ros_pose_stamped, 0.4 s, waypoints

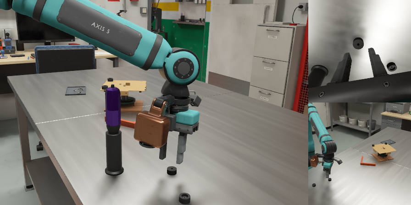R 585 -230 51, -8 -5 -100, 52 -85 0, 36. Base. Camera 198 -794 398, 49 82 -29, 86 -51 2
pose: {position: {x: 0.5851, y: -0.2297, z: 0.0511}, orientation: {x: 0.961, y: 0.272, z: -0.046, w: 0.013}}
gripper: {position: 0.0355}
base: {forward: 0.0000, left: 0.0000, turn_left: 0.000}

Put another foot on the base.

pose: {position: {x: 0.5921, y: -0.2250, z: 0.0448}, orientation: {x: 0.916, y: 0.261, z: -0.293, w: 0.084}}
base: {forward: -0.0001, left: -0.0002, turn_left: 0.000}
